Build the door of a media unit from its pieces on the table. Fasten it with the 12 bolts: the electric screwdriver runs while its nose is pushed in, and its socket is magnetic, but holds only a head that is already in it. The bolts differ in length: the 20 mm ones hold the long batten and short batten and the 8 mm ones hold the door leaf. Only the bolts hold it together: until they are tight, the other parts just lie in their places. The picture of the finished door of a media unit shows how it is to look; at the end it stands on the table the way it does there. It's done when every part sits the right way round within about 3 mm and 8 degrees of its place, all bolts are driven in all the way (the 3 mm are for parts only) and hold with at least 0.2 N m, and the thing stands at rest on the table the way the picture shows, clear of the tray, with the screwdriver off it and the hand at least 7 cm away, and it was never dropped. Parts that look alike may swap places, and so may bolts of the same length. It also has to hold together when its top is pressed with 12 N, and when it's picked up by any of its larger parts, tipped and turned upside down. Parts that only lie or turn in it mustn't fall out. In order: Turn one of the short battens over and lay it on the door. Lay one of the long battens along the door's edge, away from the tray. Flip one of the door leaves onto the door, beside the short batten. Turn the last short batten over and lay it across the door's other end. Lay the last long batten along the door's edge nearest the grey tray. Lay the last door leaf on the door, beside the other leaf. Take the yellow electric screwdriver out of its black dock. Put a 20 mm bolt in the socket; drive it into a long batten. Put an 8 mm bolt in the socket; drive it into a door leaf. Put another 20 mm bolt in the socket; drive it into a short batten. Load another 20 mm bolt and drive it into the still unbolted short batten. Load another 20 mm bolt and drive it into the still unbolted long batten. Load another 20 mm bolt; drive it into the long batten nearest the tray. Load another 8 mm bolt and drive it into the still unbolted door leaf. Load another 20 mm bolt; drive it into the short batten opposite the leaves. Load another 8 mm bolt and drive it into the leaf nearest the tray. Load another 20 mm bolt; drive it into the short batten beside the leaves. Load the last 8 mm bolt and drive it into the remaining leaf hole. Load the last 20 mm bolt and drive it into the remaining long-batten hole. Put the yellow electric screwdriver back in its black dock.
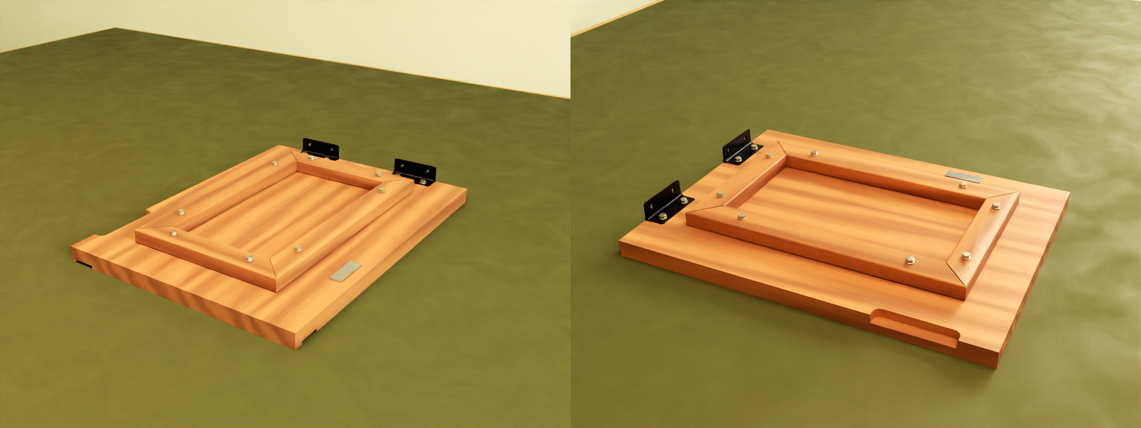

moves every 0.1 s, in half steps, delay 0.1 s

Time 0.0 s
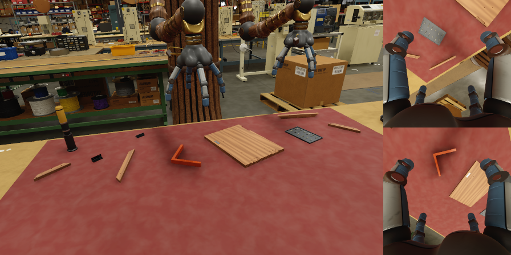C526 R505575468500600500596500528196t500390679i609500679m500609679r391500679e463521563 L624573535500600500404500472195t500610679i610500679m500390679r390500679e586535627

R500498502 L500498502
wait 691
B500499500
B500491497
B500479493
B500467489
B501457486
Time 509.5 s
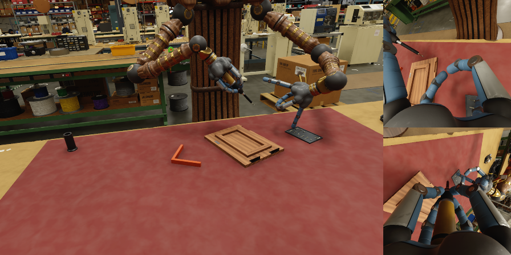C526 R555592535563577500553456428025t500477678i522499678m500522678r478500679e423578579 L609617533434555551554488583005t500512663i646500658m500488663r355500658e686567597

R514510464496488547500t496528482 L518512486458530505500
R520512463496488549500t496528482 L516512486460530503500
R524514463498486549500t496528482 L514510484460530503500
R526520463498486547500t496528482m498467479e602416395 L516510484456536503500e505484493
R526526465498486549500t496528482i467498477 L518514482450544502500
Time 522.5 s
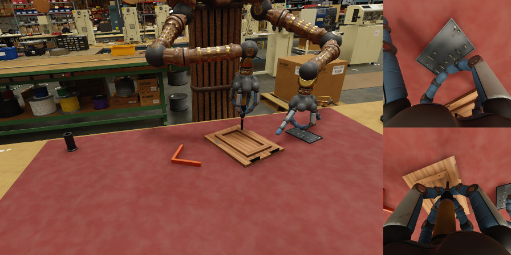C526 R561615518497600504582505443025t500477678i523499678m501521678r479500679e461548533 L630640510499600500548501413005t500512663i646500658m500488663r355500658e692552592

hold
hold
hold
hold
hold
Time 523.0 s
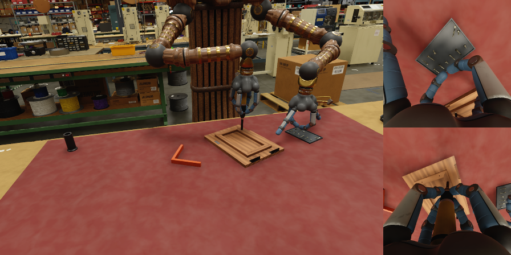C526 R561616518497600504582505443025t500477678i523499678m501521678r479500679e461548533 L630640510499600500548501413005t500512663i646500658m500488663r355500658e692551592

hold
hold
hold
hold
hold
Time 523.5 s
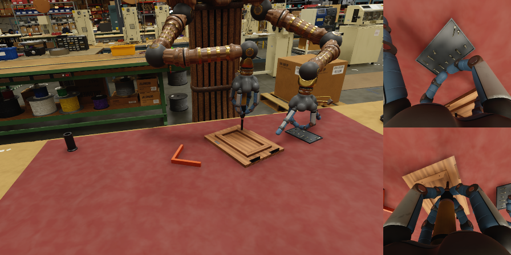C526 R561616518497600504582505443025t500477678i523499678m501521678r479500679e461548533 L630640510499600500548501413005t500512663i646500658m500488663r355500658e692551592

hold
hold
hold
hold
hold
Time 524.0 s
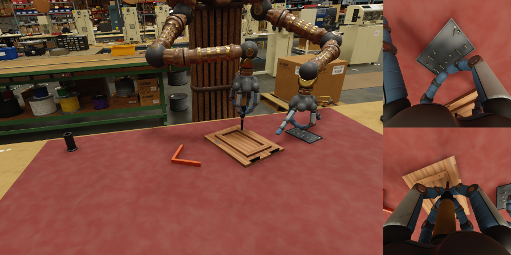C526 R561616518497600504582505443025t500477678i523499678m501521678r479500679e461548533 L630640510499600500548501413005t500512663i646500658m500488663r355500658e692551592

hold
hold
hold
hold
hold
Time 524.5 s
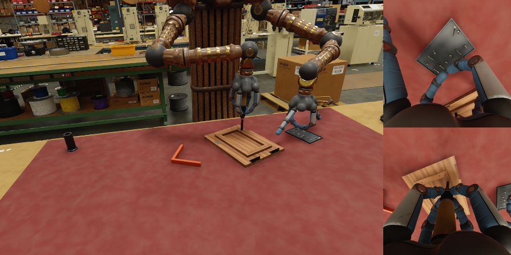C526 R561616518497600504582505443025t500477678i523499678m501521678r479500679e461548533 L630640510499600500548501413005t500512663i646500658m500488663r355500658e692551592

hold
hold
hold
hold
hold
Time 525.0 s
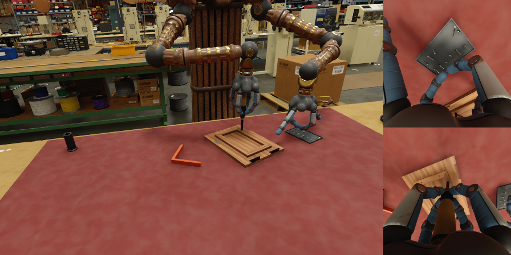C526 R561616518497600504582505443025t500477678i523499678m501521678r479500679e461548533 L630640510499600500548501413005t500512663i646500658m500488663r355500658e692551592

hold
hold
hold
hold
hold
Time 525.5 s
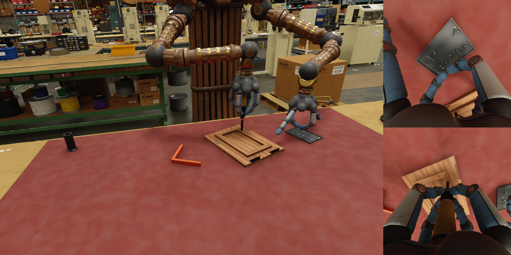C526 R561616518497600504582505443025t500477678i523499678m501522678r479500679e461548533 L630640510499600500548501413005t500512663i646500658m500488663r355500658e692551592

hold
hold
hold
hold
hold
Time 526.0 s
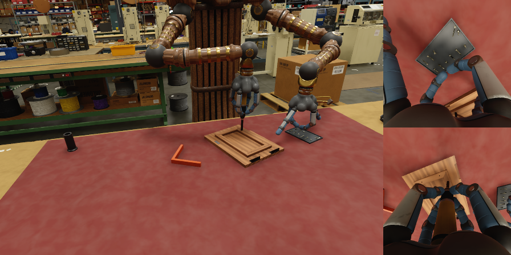C526 R561616518496600503582505443025t500477678i523498678m503522678r480502678e461548533 L630640510499600500548501413005t500512663i646500658m500488663r355500658e692551592

hold
hold
hold
hold
hold
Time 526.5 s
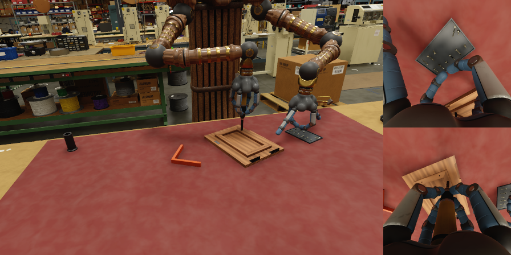C526 R561616518497600503582505443025t500477678i523498678m503522678r480502678e461548533 L630640510499600500548501413005t500512663i646500658m500488663r355500658e692551592

hold
hold
hold
hold
hold
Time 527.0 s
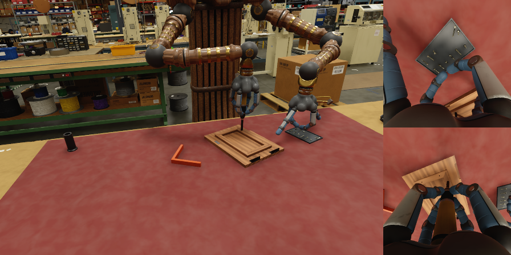C526 R561616518497600503582505443025t500477678i523498678m503522678r480502678e461548533 L630640510499600500548501413005t500512663i646500658m500488663r355500658e692551592

hold
hold
hold
hold
hold
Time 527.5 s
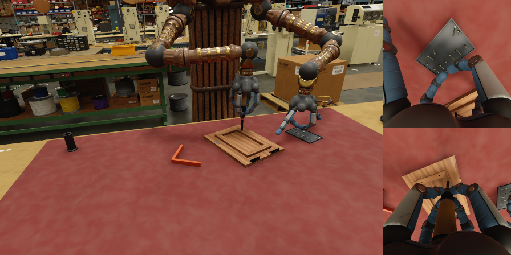C526 R561616518497600503582505443025t500477678i523498678m503522678r480502678e461548533 L630640510499600500548501413005t500512663i646500658m500488663r355500658e692551592

hold
hold
hold
hold
hold
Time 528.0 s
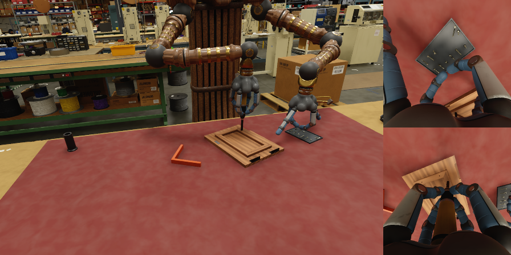C526 R561616518497600503582505443025t500477678i523498678m503522678r480502678e461548533 L630640510499600500548501413005t500512663i646500658m500488663r355500658e692551592

Rt500524485i466502478m497467478r534498476
Rt500519490i474502485m497475485r527498483
Rt500514493i481502490m497482490r520498489
Rt500511495i485502493m497486493r515498492
Rt500508496i489502495m498489495r512499494
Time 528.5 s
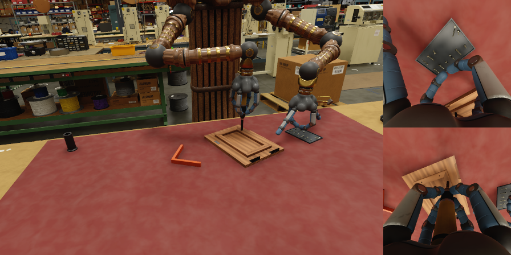C526 R561616518497600504582505443026t500477679i524498678m502522678r479501679e461548533 L630640510499600500548501413005t500512663i646500658m500488663r355500658e692551592

Rt500507497i491502496m498492496r510499495
Rt500506497i493501497m498493497r508499496
Rt500505498i494501498m498494498r507499497
Ri495501498m498495498r506499497
Rt500504498i496501498m498496498
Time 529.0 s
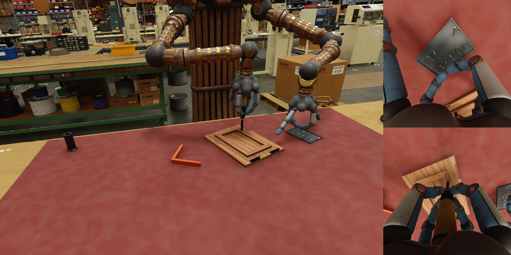C526 R561616518497600504582505443027t500476679i524499679m502523678r478501679e461548533 L630640510499600500548501413005t500512663i646500658m500488663r355500658e692551592

Rm498496499r505499498
Rt500511495i486501493m498486493r515499492
Rt500520489i473501484m498474484r528499483
Rt500528483i462501475m498463475r539499473
Rm498463475
